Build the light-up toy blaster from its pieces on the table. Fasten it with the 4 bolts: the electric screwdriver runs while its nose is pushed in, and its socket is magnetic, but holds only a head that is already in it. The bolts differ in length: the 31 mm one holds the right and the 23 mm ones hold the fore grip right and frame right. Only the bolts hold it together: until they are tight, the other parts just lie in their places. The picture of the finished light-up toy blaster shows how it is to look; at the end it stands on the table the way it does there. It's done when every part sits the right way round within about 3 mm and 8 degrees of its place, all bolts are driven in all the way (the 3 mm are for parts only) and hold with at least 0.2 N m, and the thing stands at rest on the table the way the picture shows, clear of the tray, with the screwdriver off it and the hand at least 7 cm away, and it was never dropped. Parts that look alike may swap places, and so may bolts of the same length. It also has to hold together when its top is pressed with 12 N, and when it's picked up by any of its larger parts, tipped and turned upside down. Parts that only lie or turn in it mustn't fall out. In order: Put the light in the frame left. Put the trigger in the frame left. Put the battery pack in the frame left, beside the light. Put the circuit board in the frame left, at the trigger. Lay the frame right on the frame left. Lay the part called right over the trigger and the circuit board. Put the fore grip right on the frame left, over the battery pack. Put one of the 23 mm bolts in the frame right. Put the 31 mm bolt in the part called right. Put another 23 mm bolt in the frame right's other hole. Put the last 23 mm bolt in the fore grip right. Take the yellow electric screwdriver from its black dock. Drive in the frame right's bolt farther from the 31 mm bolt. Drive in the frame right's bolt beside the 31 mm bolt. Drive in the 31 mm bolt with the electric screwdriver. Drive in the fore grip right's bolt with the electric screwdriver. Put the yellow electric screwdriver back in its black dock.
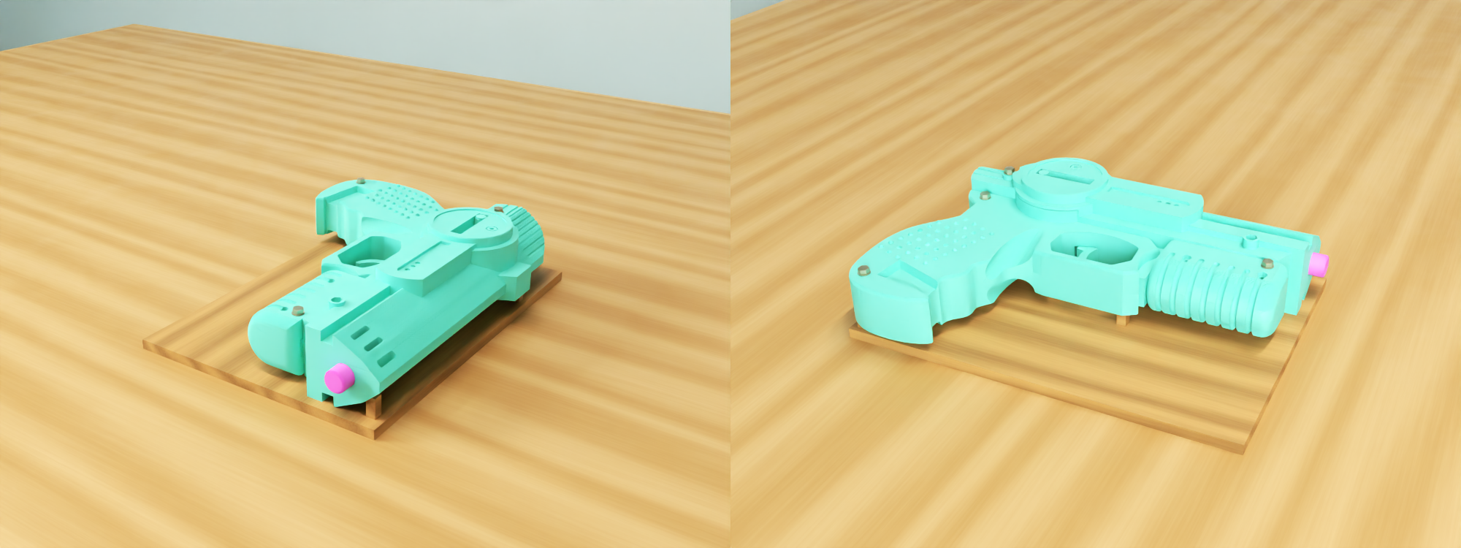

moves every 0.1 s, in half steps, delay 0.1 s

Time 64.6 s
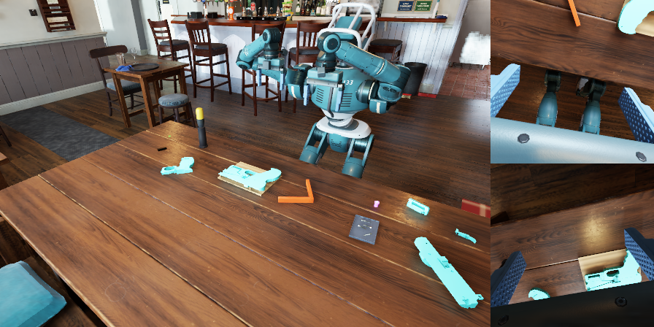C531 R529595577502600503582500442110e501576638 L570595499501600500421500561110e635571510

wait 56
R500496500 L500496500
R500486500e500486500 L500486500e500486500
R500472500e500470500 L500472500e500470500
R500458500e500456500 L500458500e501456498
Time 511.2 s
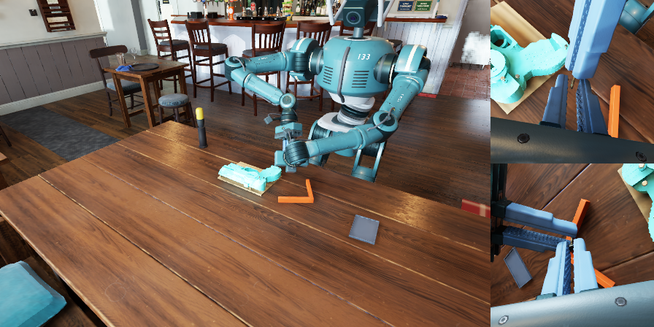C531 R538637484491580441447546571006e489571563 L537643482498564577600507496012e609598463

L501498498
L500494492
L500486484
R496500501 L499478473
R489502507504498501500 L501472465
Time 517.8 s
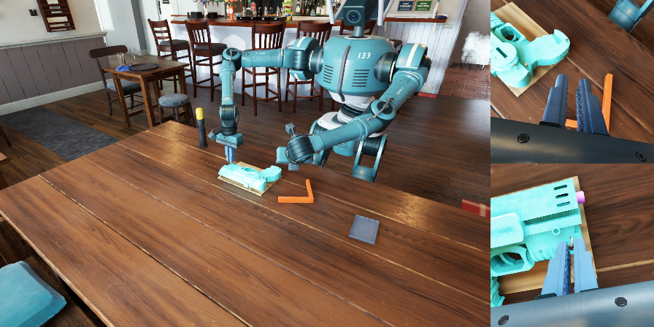C531 R482657518497600496418500557006e486565584 L538634471498564577600507496012e605589463

R500508500
R500506500
R500506500
R500506500
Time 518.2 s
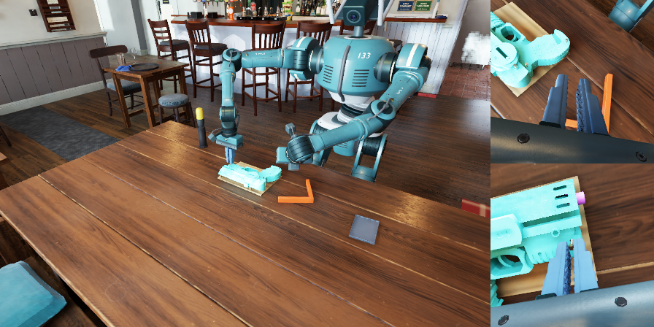C531 R482659518497600496418500557006e486566583 L538634471498564577600507496012e605589463

R500506500
R500506500
R500506500
R500506500
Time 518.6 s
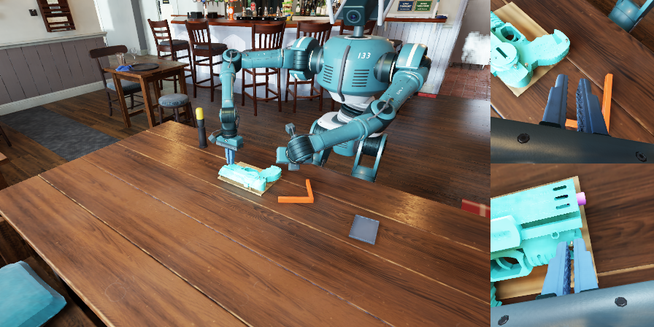C531 R482660518497600496418500557006e486567583 L538634471498564577600507496012e605589463

R500506500
R500506500
R500500500
hold
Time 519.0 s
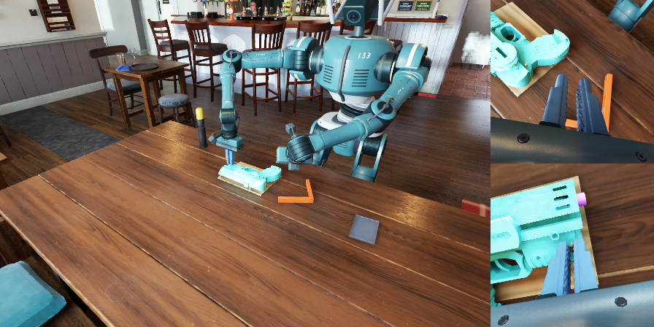C531 R482661518497600496418500557006e486567582 L538635471498564577600507496012e605589463

hold
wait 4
R500500500500500500515
R500500500500500500507
hold
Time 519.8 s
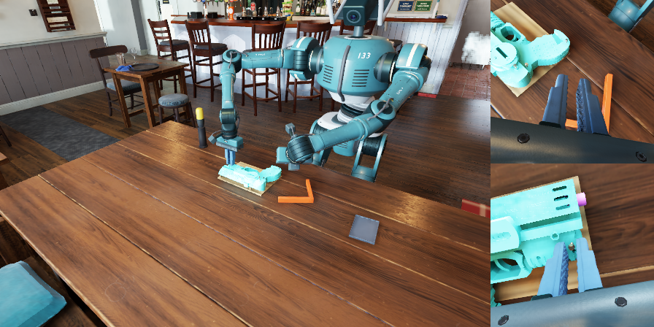C531 R482661518497600496418500557016e486567582 L538634471498564577600507496012e605589463

hold
hold
hold
hold
R500496500
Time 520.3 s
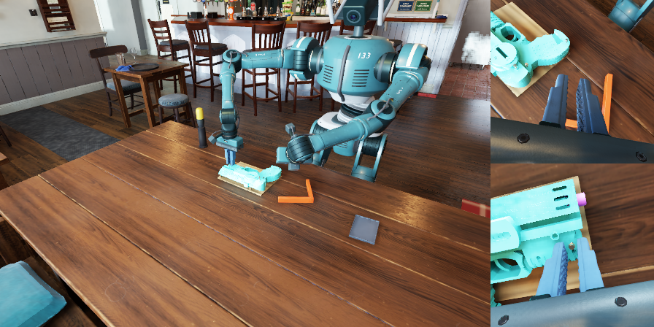C531 R482661518497600496418500557013e486567582 L538634471498564577600507496012e605589463

R500486500
R500472500
R500460500
R499452498
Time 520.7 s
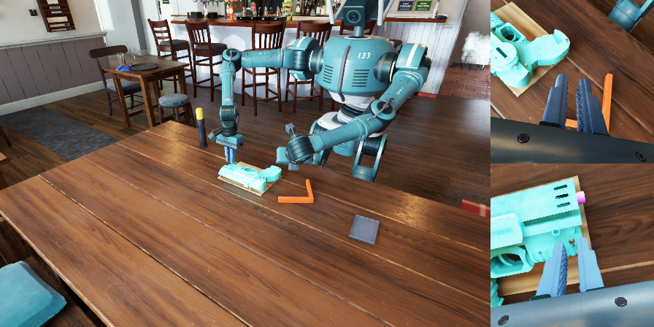C531 R482656518497600496418500557013e486566583 L538635471498564577600507496012e605589463

R498452501
R500462500
R500476500
R500490500
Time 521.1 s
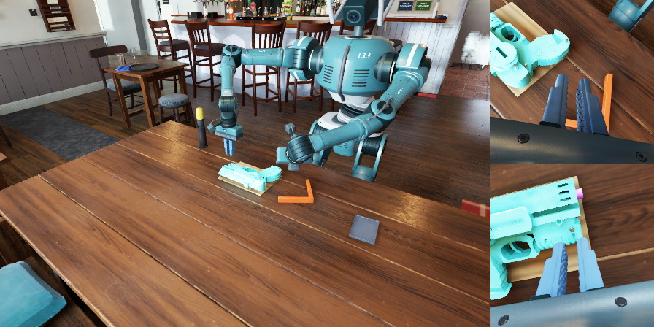C531 R482648518497600496418500557013e486563587 L538634471498564577600507496012e605589463

hold
R500500500
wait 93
R499498502500500500540
R494494510500504500540
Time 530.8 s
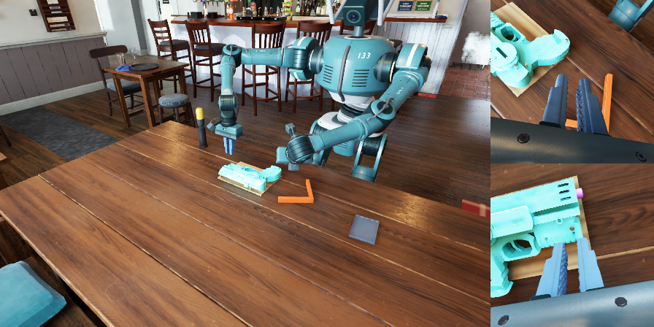C531 R482647518497600496418500557013e486562587 L538634471498564577600507496012e605589463

R489488520499510498540
R479478537499516498540
R471468553500522500500
R464458568500530500500
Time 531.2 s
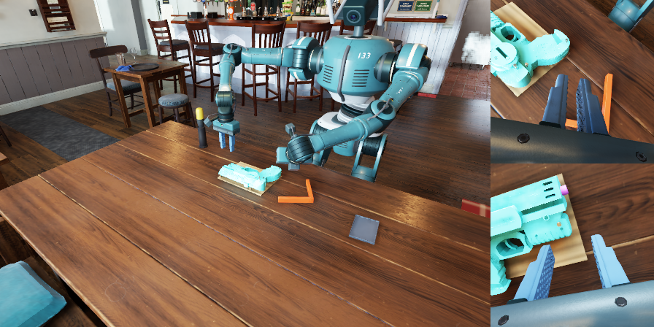C531 R478643524497600496423501564047e486562592 L538635471498564577600507496012e605589463

R460454575500534500500
R457452578502536499500
R457450578502536499500
R457450578501534498500
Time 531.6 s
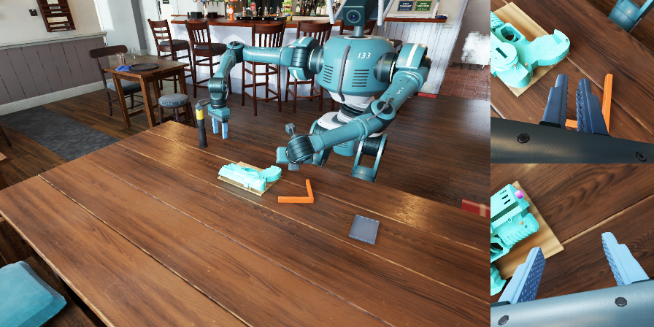C531 R470634540497600497441501581065e489562608 L538634471498564577600507496012e604589463

R457452578501534498500
R457452578502536499500
R455452578502536499500
R455454580502536499500
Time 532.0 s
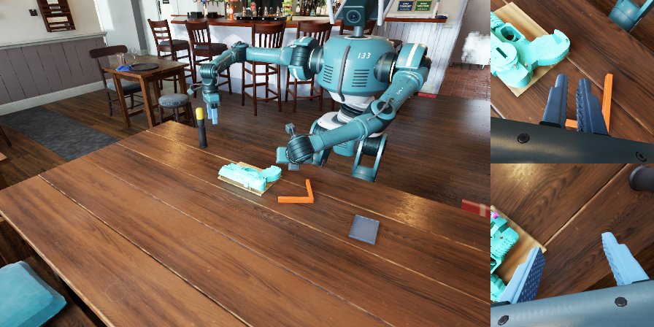C531 R461623556497600498464501593065e495564622 L538635471498564577600507496012e605589463

R455458580502536499500
R455466580502536499500
R455476580502536499500
R460488573502532499500
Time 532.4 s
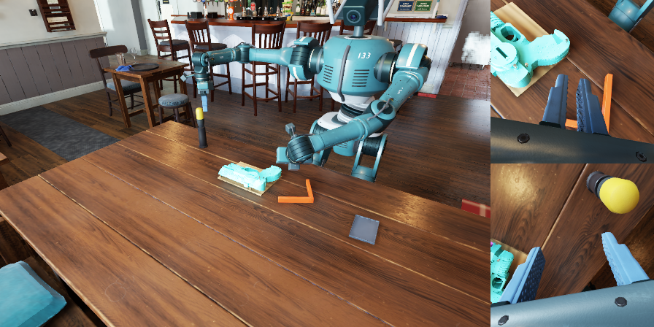C531 R452615573497600499490500600065e499567630 L538634471498564577600507496012e605589463

R467496561502528501500
R477500544502520501500
R485500529500512500500e505512505
R493500514
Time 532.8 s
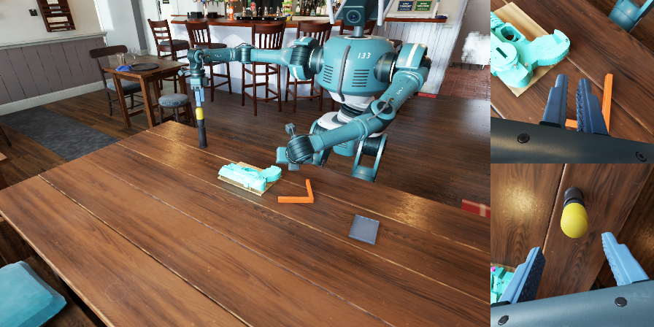C531 R446614585497600501508500600065e502569633 L538634471498564577600507496012e605589463

hold
hold
hold
hold
hold
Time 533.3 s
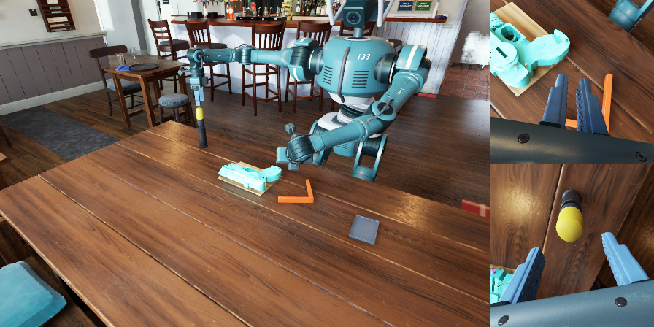C531 R445614586497600500509500600065e502570633 L538634471498564577600507496012e605589462

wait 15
R500500500500500500488
R498504499
R494512500
R492524500
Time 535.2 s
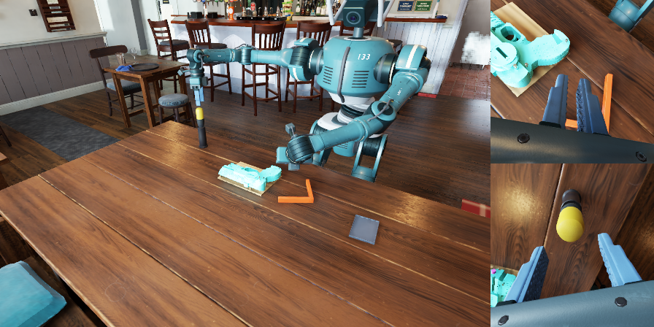C531 R445614586497600500509500600053e502570633 L538634471498564577600507496012e605589462

R490536501
R492548500
R494556500
R498558501
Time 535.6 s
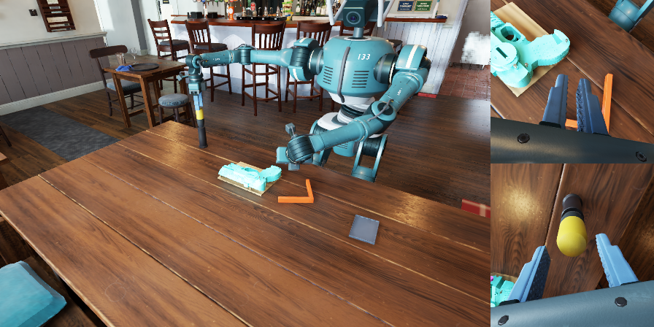C531 R443621586497600500509500600053e501569632 L538634471498564577600507496012e605589462

R500556500
R500548500
R500538500
R500526500
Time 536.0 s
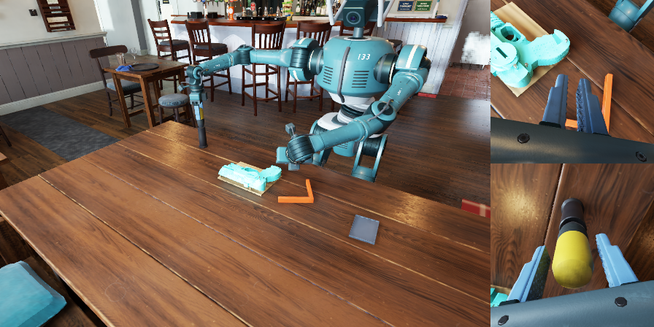C531 R443633586497600500509500600053e501569632 L538634471498564577600507496012e605589462

R500514500
hold
hold
R500500500501500502460
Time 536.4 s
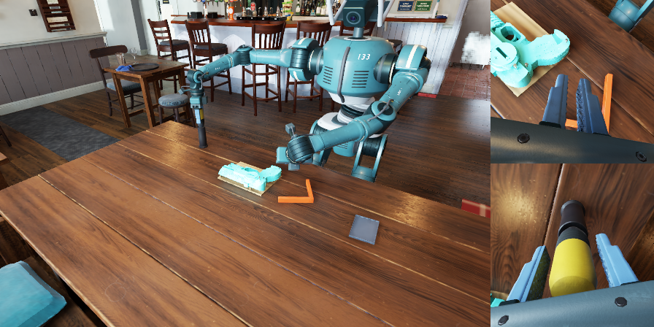C531 R443636586497600500509500600053e500569631 L538635471498564577600507496012e605589462

R500500500501500502460
R500500500500500500460
R500500500500500500460
hold
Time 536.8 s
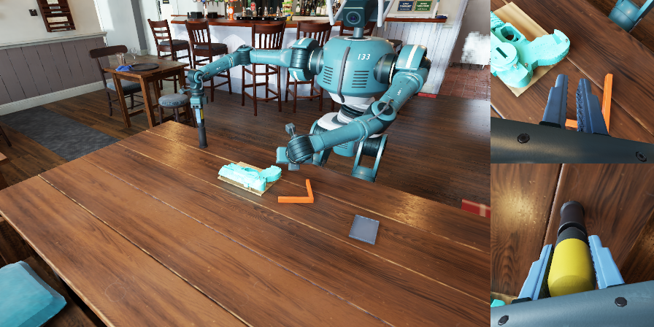C531 R443636586496600501509500600037e501569631 L538634471498564577600507496012e605589462

R500500500500500500500
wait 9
R499498498
R499490498
R499474498
R500454500
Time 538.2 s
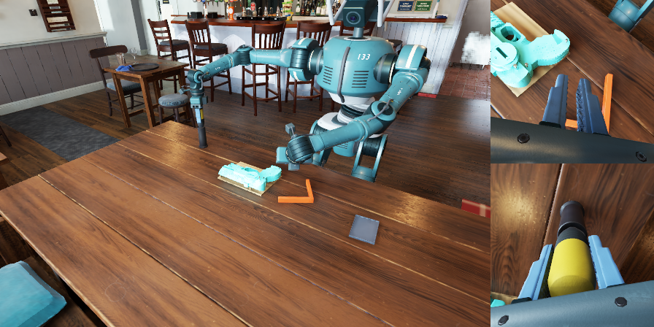C531 R443636586497600501509499600037e501569631 L538635471498564577600507496012e605589462

R502438499
R500426500
R500420500
R500420500
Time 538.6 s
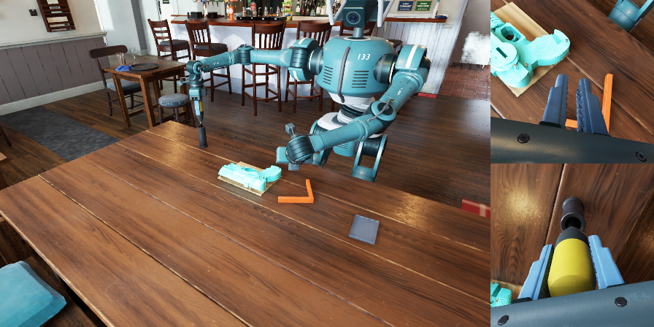C531 R443624586496600501509500600037e501569632 L538634471498564577600507496012e605589462

R507426494
R517436485
R532452473
R549470458
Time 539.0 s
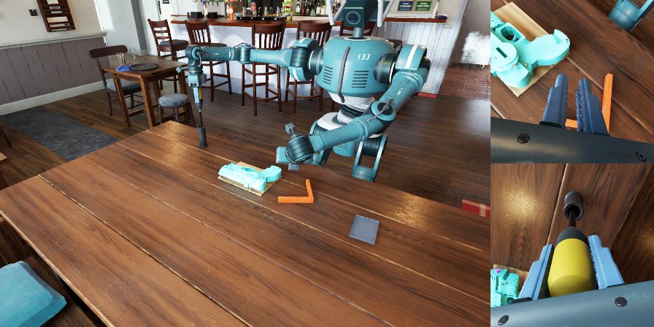C531 R445609585496600501509500600037e501568632 L538635471498564577600507496012e605589462

R562486446
R573498439
R578504435
R579506433
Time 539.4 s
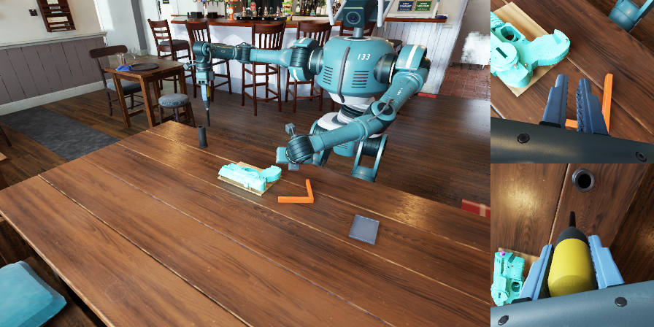C531 R457605574496600501509499600037e501568632 L538635471499564577600507496012e605589462

R579506431
R579506431
R579506431
R581506431
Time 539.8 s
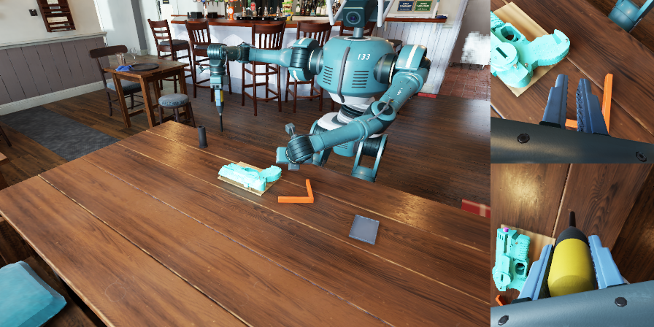C531 R473607560496600501509499600037e499567629 L538635471499564577600507496012e605589462

R581506432e476478459
R580506435 Le500500500
R581506432e474470443
R579508433 Le501506498
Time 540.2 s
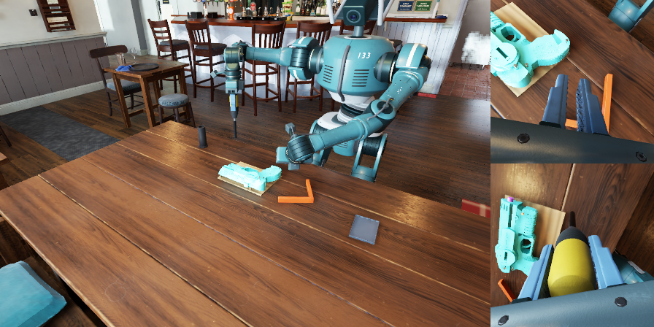C531 R490608546496600501509499600037e494563620 L538634471498564577600507496012e605589463

R577502432e478460425
R577506434
R575502432
R578504435
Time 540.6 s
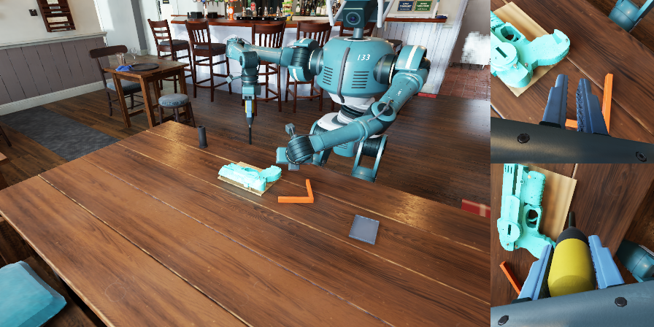C531 R506610532496600501509499600037e489556604 L538635471499564577600507496012e605590462

R577504434
R577506434
R574510436e508480400
R564516445
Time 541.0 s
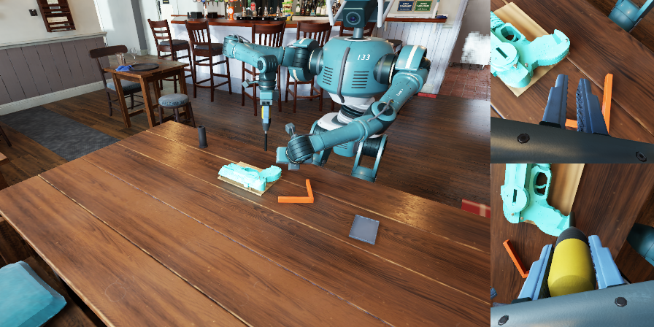C531 R523612518496600501509499600037e487552583 L538634471498564577600507496012e605590462

R549522458
R530526473
R515526486
R507520494
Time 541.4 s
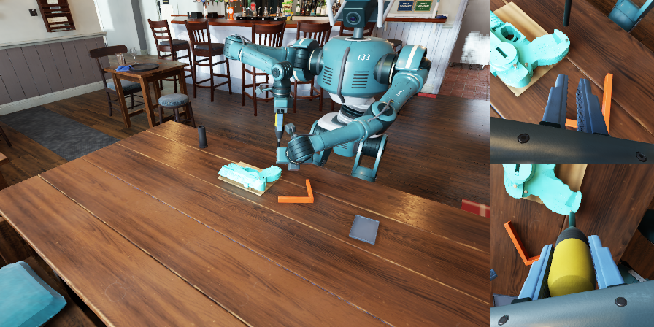C531 R534616509496600501509499600037e490551568 L538635471498564577600507496012e605590462

R501512498
hold
hold
hold
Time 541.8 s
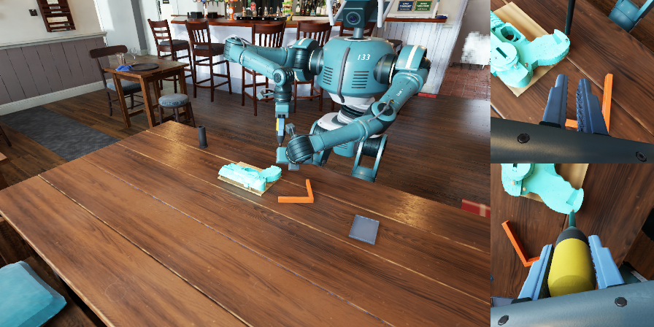C531 R534620508496600501509500600037e490552566 L538635471498564577600507496012e605590462

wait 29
R500500500
R500504500
R500510500
R500514500
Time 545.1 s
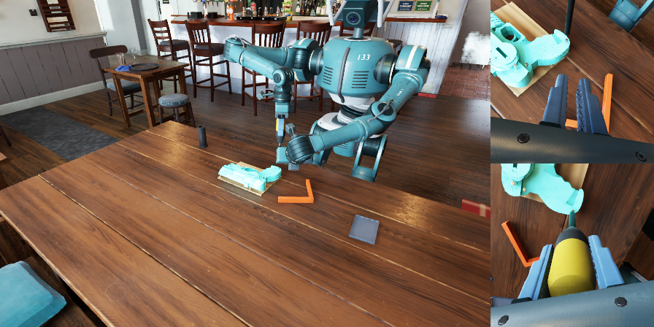C531 R534620508496600501509500600037e490553566 L538635471498564577600507496012e605590462

R500514500
R502512499
R502510499
R500506500
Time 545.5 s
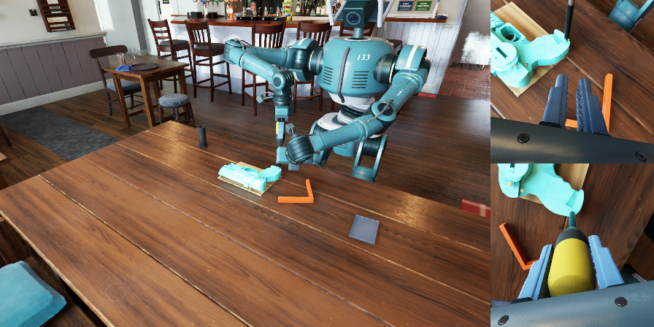C531 R534624508496600501509499600037e489554565 L538635471498564577600507496012e605590462

hold
hold
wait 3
R500500500
R500506500
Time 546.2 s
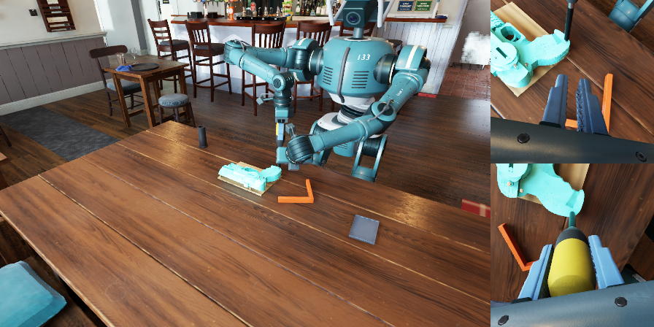C531 R534625508496600501509500600037e489555565 L538635471498564577600507496012e605590462

R500510500
R500512500
R501514502
hold
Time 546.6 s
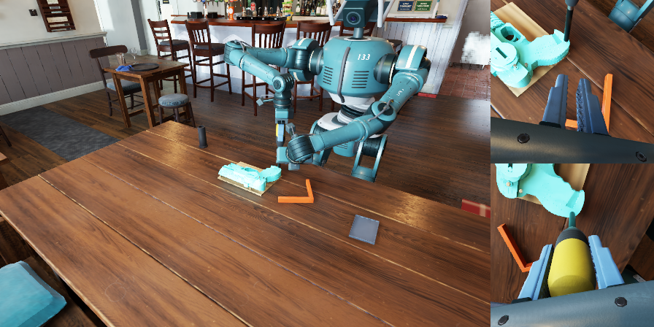C531 R534626508496600501509500600037e489555565 L538634471498564577600507496012e605590462

R501510502
R498510501
hold
R498510501
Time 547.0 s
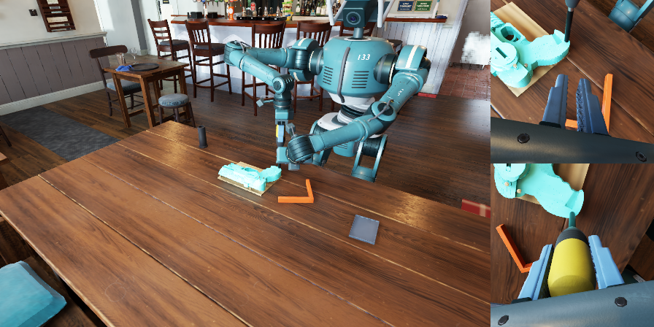C531 R534627508496600501509499600037e489556565 L538634471498564577600507496012e605590462

hold
R500510500
R500510500
R498512501
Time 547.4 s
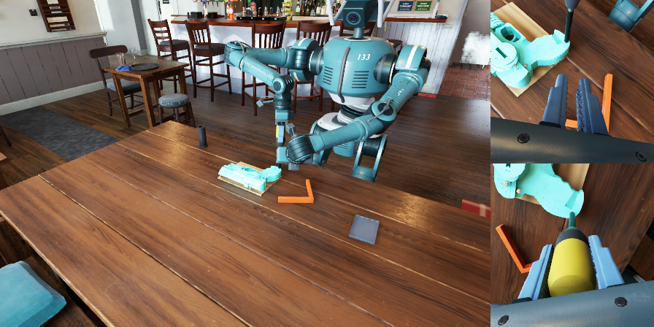C531 R535627508496600501509499600037e489556565 L538634471498564577600507496012e605590462

hold
hold
hold
hold
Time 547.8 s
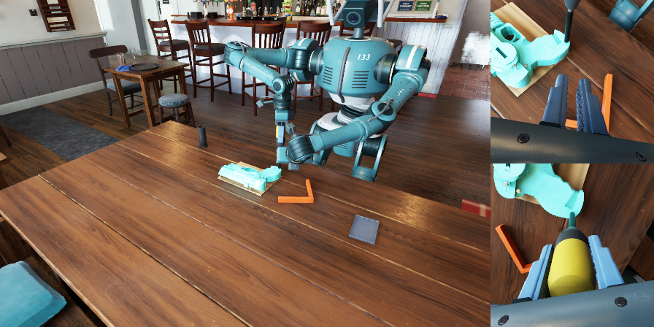C531 R534627508496600501509499600037e489556565 L538634471498564577600507496012e605590462

hold
hold
hold
hold
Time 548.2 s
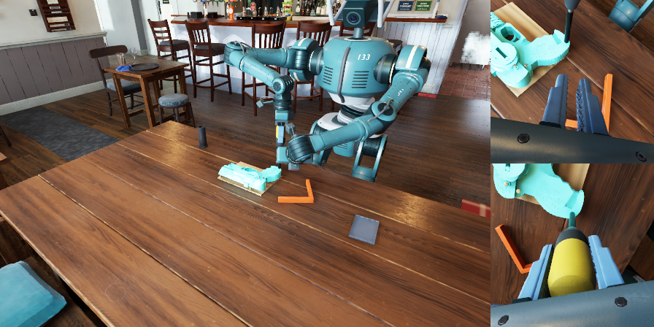C531 R534627508496600501509499600037e489556565 L538634471498564577600507496012e605590462

R500510500
R500512500
hold
hold
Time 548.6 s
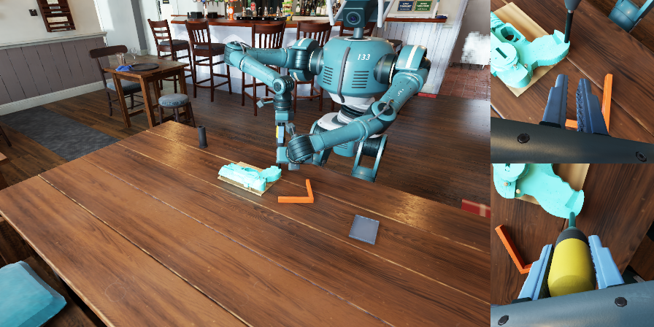C531 R535628508496600501509499600037e489556564 L538634471498564577600507496012e605590462

R498512501
hold
hold
hold
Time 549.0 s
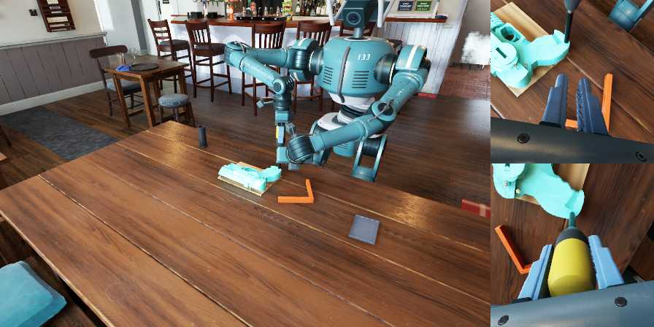C531 R535628508496600501509499600037e489556564 L538634471498564577600507496012e605590462

hold
R498512501
hold
hold
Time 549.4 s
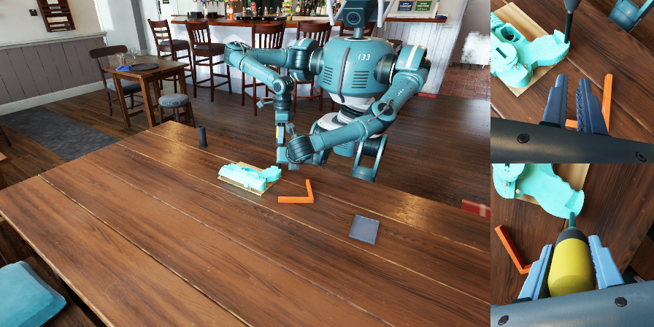C531 R535628508496600501509499600037e489557564 L538634471498564577600507496012e605590462

hold
R498512501
hold
hold
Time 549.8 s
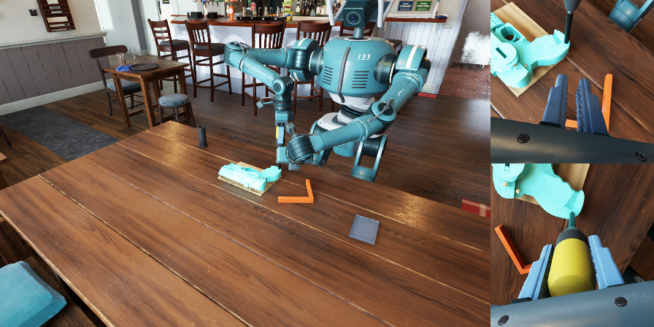C531 R534628508496600501509499600037e489557564 L538634471498564577600507496012e605590462

hold
R498512501
hold
hold
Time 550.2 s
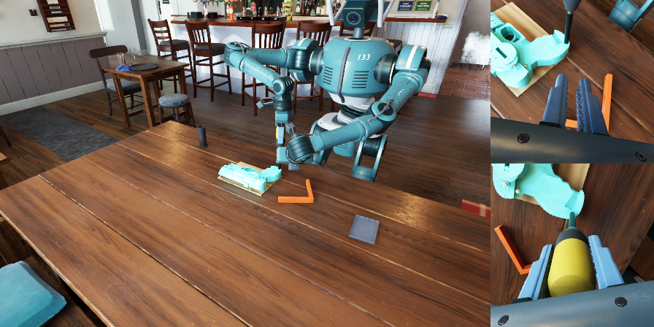C531 R534628508496600501509499600037e489557564 L538634471498564577600507496012e605590462

R498512501
hold
hold
hold
